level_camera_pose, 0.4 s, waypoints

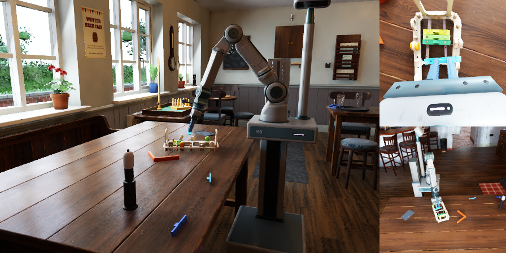R 3 338 1625, -33 94 -3, -7 0 100, 17. Base. Camera 444, 0 19 98, 100 0 0
R501584656467594497493500600017 B500500500

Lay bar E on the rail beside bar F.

R495589651465594501504501600013
